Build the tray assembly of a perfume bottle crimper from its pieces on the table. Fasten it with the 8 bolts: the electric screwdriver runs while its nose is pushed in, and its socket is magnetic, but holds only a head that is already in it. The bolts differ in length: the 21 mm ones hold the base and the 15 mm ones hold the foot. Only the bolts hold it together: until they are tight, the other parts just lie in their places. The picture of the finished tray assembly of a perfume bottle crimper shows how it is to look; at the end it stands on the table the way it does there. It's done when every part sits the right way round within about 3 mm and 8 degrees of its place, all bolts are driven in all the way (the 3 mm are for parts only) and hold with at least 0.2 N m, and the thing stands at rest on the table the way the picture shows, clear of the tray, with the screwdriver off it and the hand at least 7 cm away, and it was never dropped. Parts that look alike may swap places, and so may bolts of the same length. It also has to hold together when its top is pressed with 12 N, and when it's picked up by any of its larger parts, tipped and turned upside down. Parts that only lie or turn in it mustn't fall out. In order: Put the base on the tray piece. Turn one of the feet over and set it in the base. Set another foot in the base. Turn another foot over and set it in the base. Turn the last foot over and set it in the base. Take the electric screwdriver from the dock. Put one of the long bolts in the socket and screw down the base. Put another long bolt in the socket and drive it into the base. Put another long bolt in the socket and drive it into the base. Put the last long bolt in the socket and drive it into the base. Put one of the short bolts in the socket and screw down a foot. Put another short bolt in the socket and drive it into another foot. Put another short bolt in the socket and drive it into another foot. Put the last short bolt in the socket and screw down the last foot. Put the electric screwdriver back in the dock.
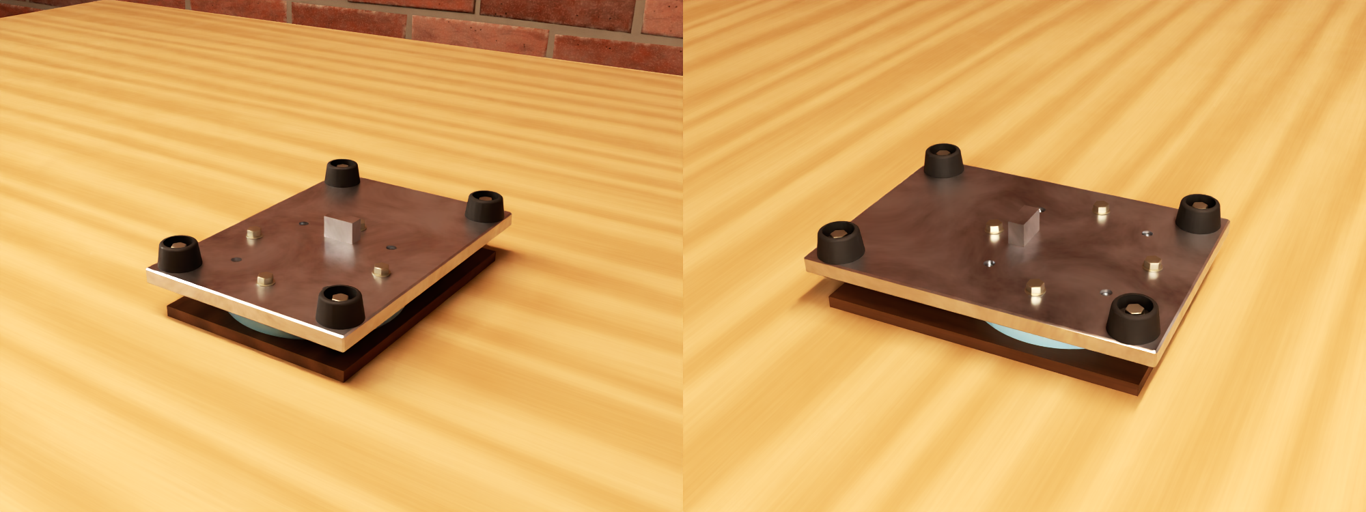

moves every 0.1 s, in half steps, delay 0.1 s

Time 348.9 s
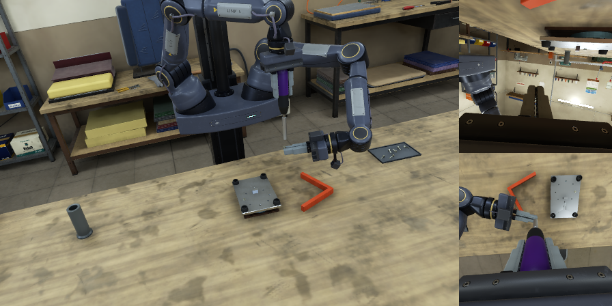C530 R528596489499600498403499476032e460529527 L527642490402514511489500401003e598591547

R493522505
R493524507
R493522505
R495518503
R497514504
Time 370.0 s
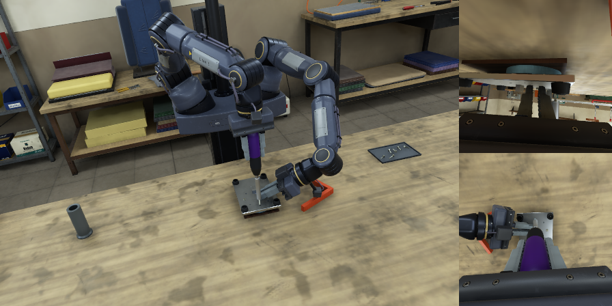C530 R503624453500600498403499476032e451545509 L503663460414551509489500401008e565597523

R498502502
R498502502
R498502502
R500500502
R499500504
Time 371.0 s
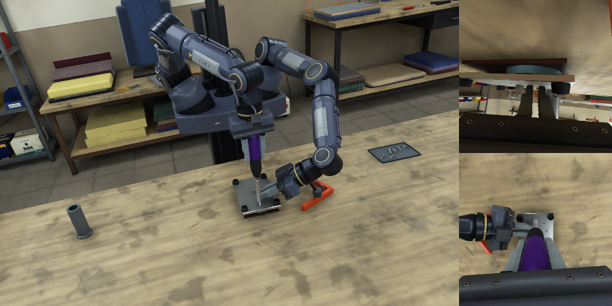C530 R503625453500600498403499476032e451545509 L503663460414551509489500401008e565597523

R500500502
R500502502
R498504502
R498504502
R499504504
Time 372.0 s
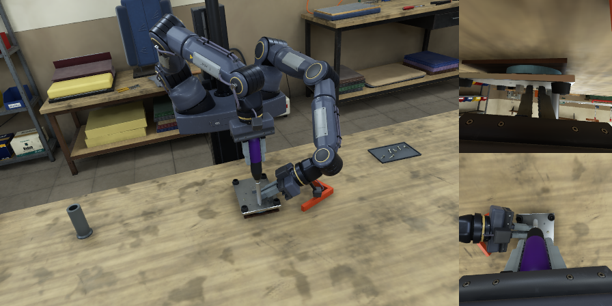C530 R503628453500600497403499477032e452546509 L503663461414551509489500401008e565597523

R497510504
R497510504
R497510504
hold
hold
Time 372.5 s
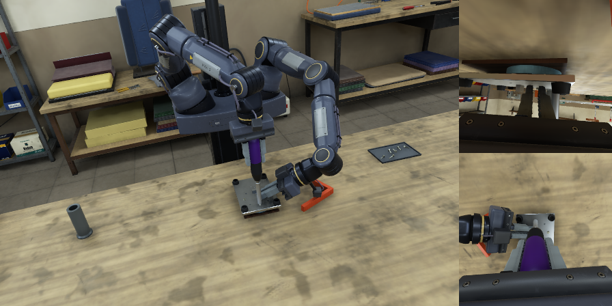C530 R503629453500600497403499476032e451546508 L503663461414551509489500401008e565597523

hold
hold
hold
hold
R497508504
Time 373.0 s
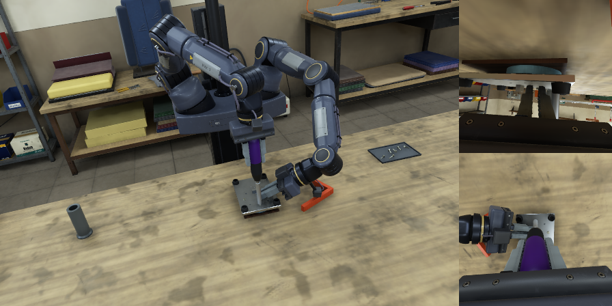C530 R503629453500600497403499476032e451546508 L503663461414551509489500401008e565597523

R497510504
hold
R497512504
hold
hold
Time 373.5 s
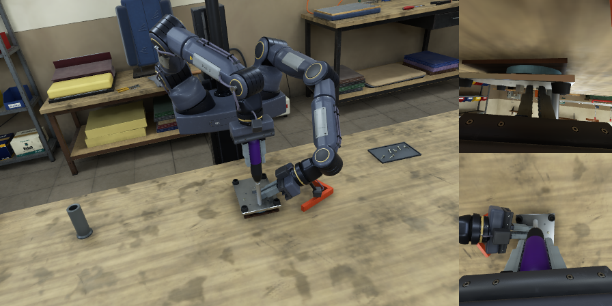C530 R503629453500600497403499476032e451546508 L503663461414551509489500401008e565597523

hold
R497512504
hold
hold
hold
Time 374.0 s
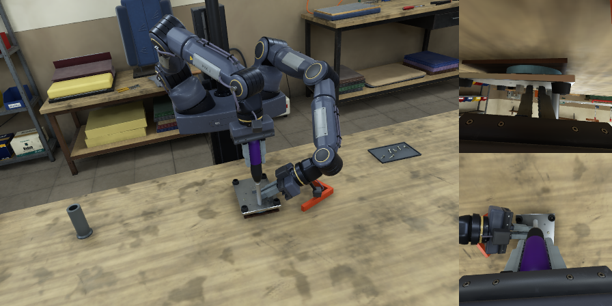C530 R503629453500600497403499476032e451546508 L503663461414551509489500401008e565597523

hold
R497512506
hold
R497512504
R497512504
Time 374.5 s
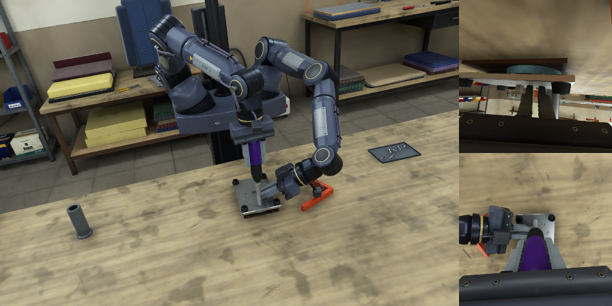C530 R503630453500600497403499476032e451546508 L503663461414551509489500401008e565597523

hold
hold
hold
R497512504
hold
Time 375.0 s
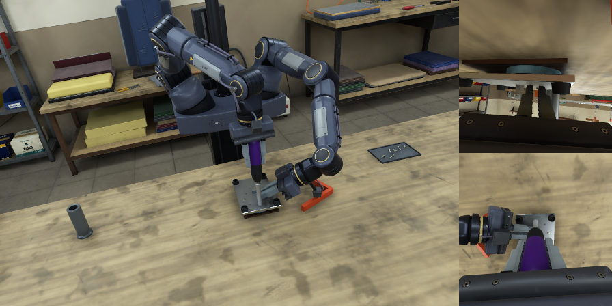C530 R503630453500600497403499476032e451546508 L503663461414551509489500401008e565597523

hold
R497512504
hold
R497512506
hold
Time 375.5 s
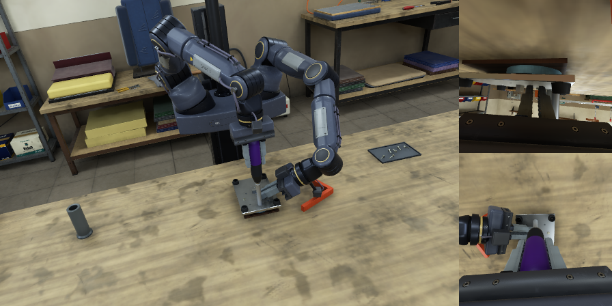C530 R503630453500600497403499476032e452547508 L503663461414551509489500401008e565597523

R497512504
R497512504
hold
hold
R497512504
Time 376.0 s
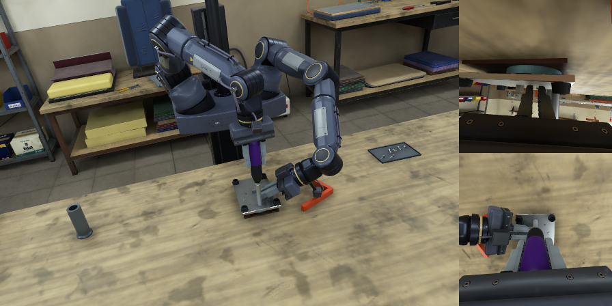C530 R503630453500600497403499476032e452547508 L503663461414551509489500401008e565597523

hold
hold
R497512506
hold
hold
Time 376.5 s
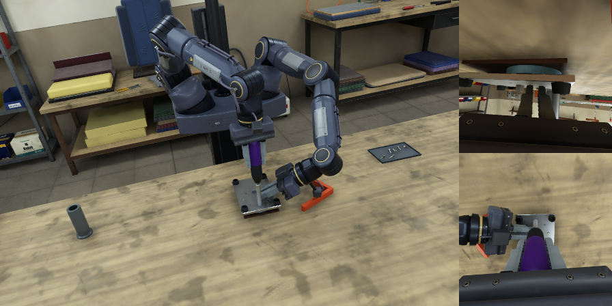C530 R503630453500600497403499476032e452547508 L503663461414551509489500401008e565597523

hold
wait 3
Re551486523
hold
hold
R497514504
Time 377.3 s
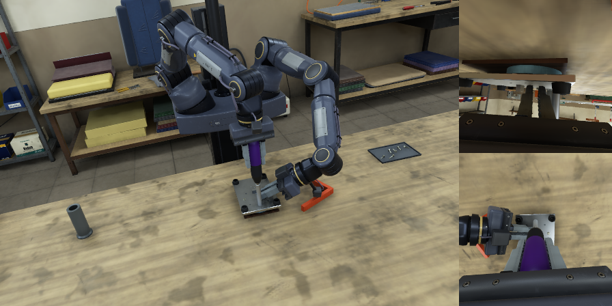C530 R503630453500600497403499476032e457544512 L503663461414551509489500401008e565597523

hold
hold
hold
hold
hold
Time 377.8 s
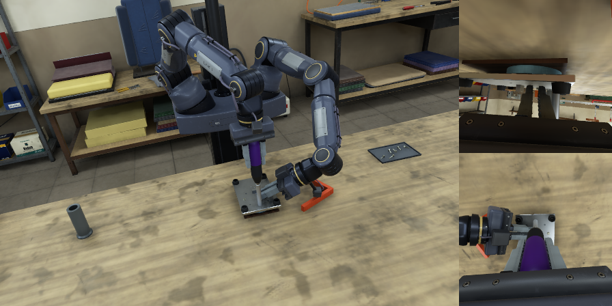C530 R503630453500600497403499477032e457544512 L503663461414551509489500401008e565597523

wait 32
R497512506
R497510506
R497508504
R497504504
R497496504
R497486504
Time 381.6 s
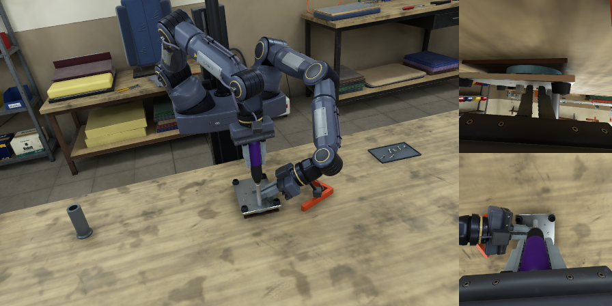C530 R503630453500600497403499476032e457544512 L503663461414551509489500401008e565597523

R497472506
R498452510
R497436516502500500500
R496424524502500500500 L501502504
R496414534 L506494503
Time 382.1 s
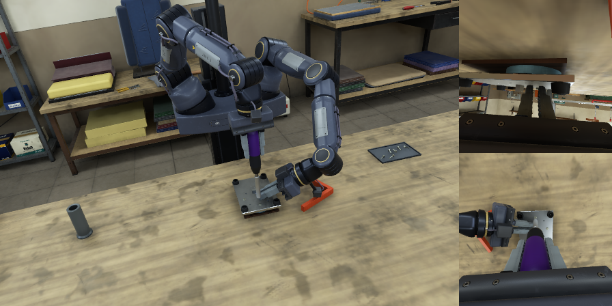C530 R503621454500600498403499476032e456540514 L503663460414551509489500401008e565597523

R497408544 L512480500
R494416548 L524464502500498498500
R490424547 L539458509503498494505
R490444537 L557466520504496490500
R492464525 L570476528507496485500
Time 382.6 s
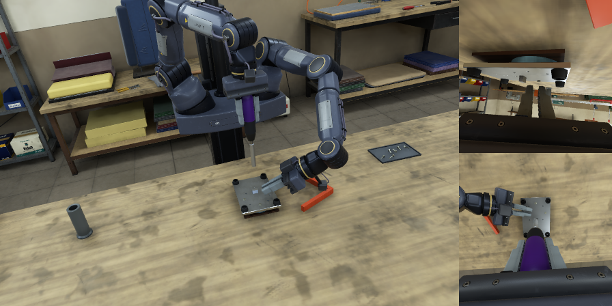C530 R501598466500600498403499476032e450526526 L510656461416553509490501401008e571589526

R496482513 L582488532508494479500
R497492506 L589498536508492475500e540452529
L593506538511490473500
L594506543511488473500
L594502543509488473500
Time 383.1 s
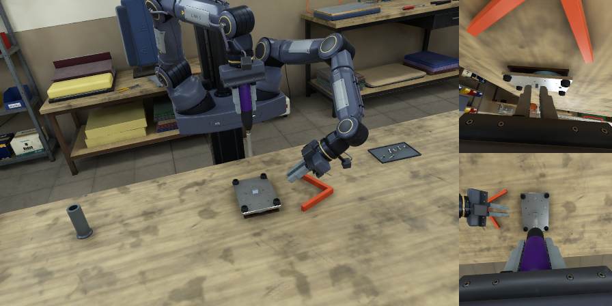C530 R500595468499600499403499476032e449525527 L530655469426567508498509400013e580577532

L594500543509490473500
L598502543509488473500
L602502544506488475500
L600504544506488475500e521468532
L596504543507486473500
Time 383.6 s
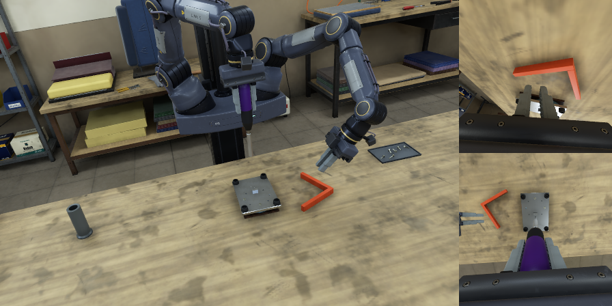C530 R500595468499600499403499476032e449525527 L556656480443582506512515402013e586564541

L594506543505486472500
L598506545505486472500
R497496504 L598504543504486474500
L596502541502486474500
L598502541502486474500
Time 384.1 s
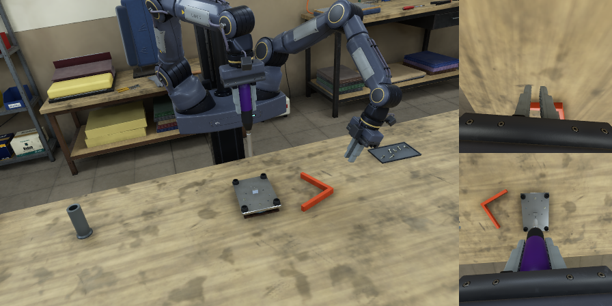C530 R500595468499600499403499476032e449525527 L585658492466594504530515406013e590554550

L601502540502484474500e510490522
L598502541502484474500
L596500545500484474500
R498496502 L590500544498484475500
L581504538498486477500
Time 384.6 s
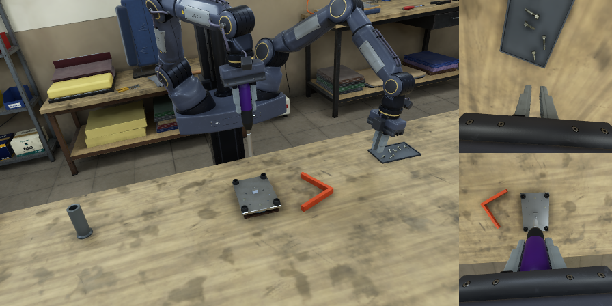C530 R500595468499600499403499476032e449525527 L610659502486599502545508411013e591551555

L568512530499488480500
L549520523500492486500
L530522515499494492500
L513518508499498496500
L502510502
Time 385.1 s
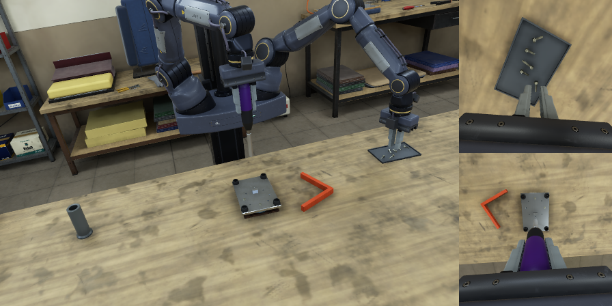C530 R500595468499600499403499476032e449525527 L626664509500600501554500416013e593552557

hold
hold
hold
L498498502
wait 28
L496502499
L494506497500498500500
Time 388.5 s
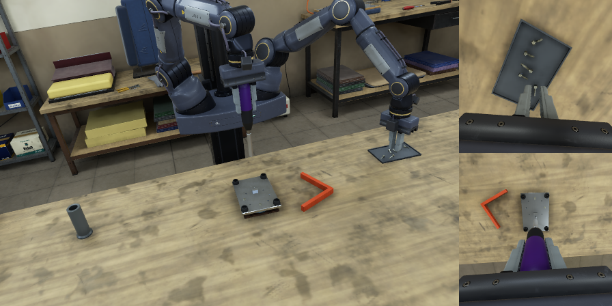C530 R500595468499600499403499476032e449525527 L626665509501600500554500416013e593553556

L492512497500496500500
L492518499500496500500
L492520499500496500500
L494520499
L496514499
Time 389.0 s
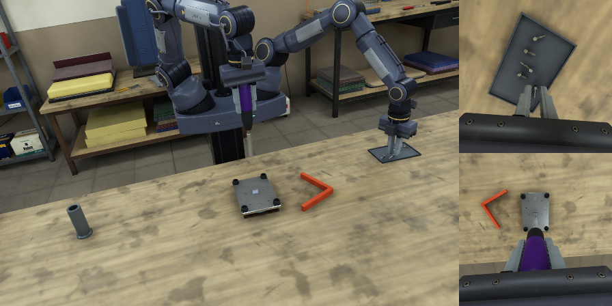C530 R500595468499600499403499476032e449525527 L625670508501600500556500417013e593555554

L498508500
hold
hold
L498500502500498498494
hold
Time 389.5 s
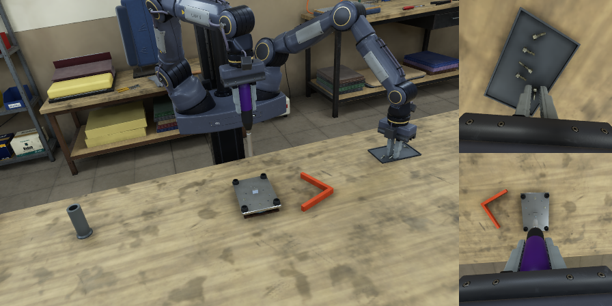C530 R500595468499600499403499476032e449525527 L625672508501600500556500417013e594557553

L498500502500500500500
hold
hold
L497502506500500500497
L494502509
L491502515
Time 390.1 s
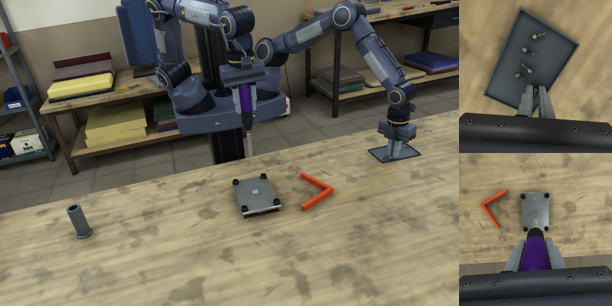C530 R500595468499600499403499476032e449525527 L625672507502600500557499418009e594557553

L490502521
L488502522
L488500524
L488500524
L490500525
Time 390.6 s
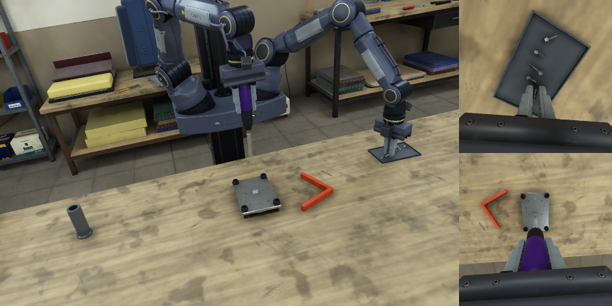C530 R500595468499600499403499476032e449525527 L623672512501600500557499418009e593554555

L488500522
L489500518
L490500512
L495500507500500500505
hold
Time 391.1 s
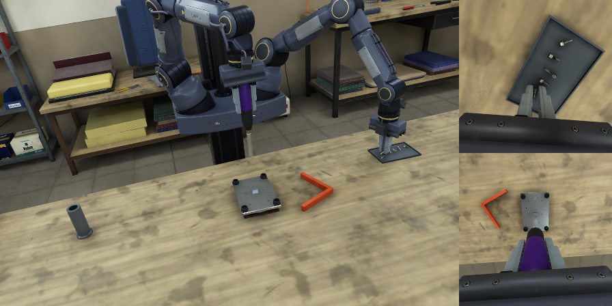C530 R500595468499600499403499476032e449525527 L621672516501600500557499418009e593551557

hold
hold
hold
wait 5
L496498499
L494498499
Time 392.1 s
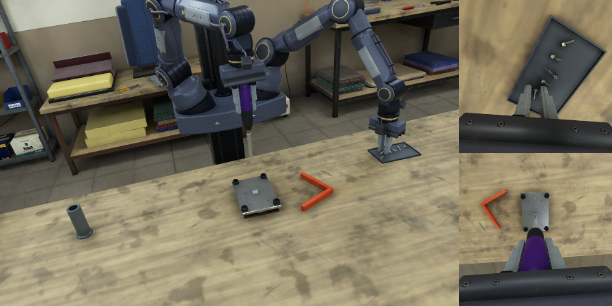C530 R500595468499600499403499476032e449525527 L621672517501600500557499418014e593551557

L490500498e504504501
L489502496
L490502496
L492504497
L492504497
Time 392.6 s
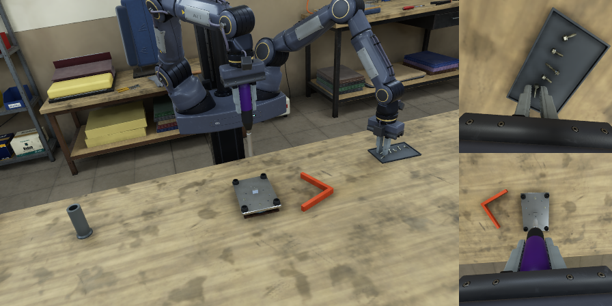C530 R500595468499600499403499476032e449525527 L619673516501600500557499418013e593551557

L498498502
hold
hold
hold
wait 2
L498498502500500500487
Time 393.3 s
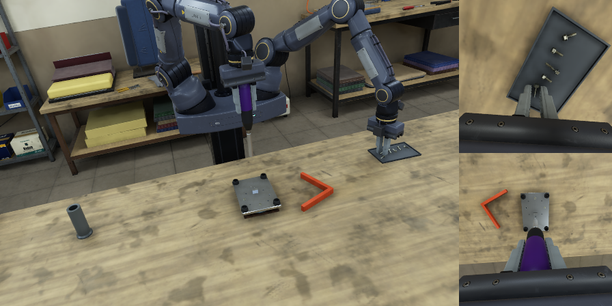C530 R500595468499600499403499476032e449525527 L619673516501600500557499418014e593551557

hold
hold
hold
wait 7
L500496500
L500490502
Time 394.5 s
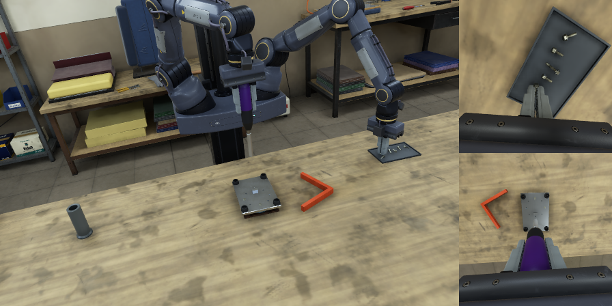C530 R500595468499600499403499476032e449525527 L619673516501600500557500418003e593551557

L498482502
L492474499498506502500
L486472498497512504500
L478474496495520507500
L470480495492526509500
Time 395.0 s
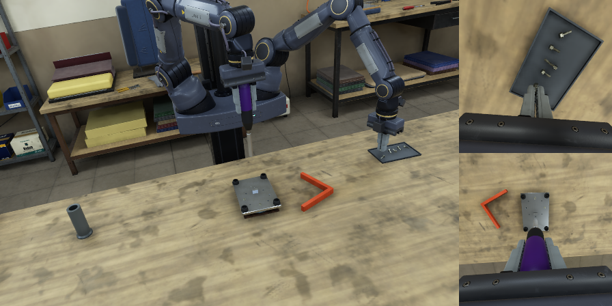C530 R500595468499600499403499476032e449525527 L618668515500600499553499415003e592548559

L465486492490530510500
L463490490488532512500
L462490487488534512500
L462490487486536510500
L461490489486536510500
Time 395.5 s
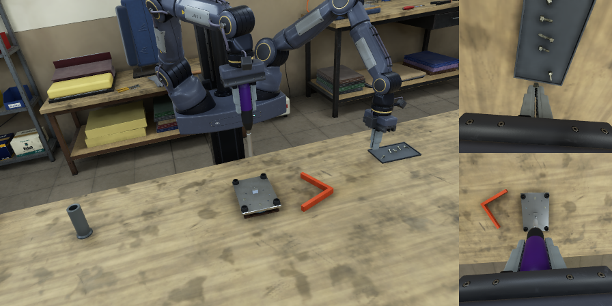C530 R500595468499600499403499476032e449525527 L608665512488599491525494403003e596547566

L463492492484534509500
L461492489484534509500
L461490489482534509500
L459490491482534509500
L461490491481532507500
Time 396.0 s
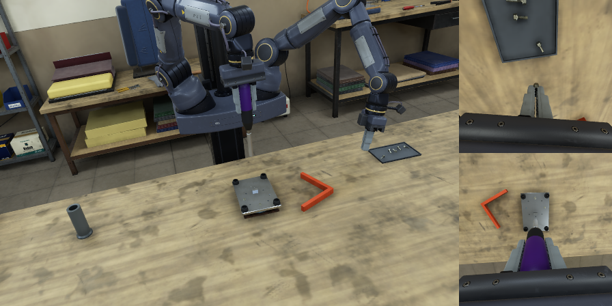C530 R500595468499600499403499476032e449525527 L598663509475595482494480402003e600549572

L461490489481532507500
L463490490481532507500e520520524
L463488492479532505500
L461488491479532505500
L459490491477532504500
